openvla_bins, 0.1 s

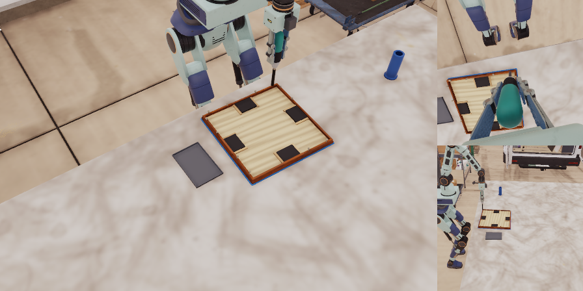R 189 -298 1447, 0 62 78, 80 -47 38, 35. Base. Camera 1099, -1 -63 -78

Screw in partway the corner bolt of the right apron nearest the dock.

128 127 128 128 128 128 0 128 128 128
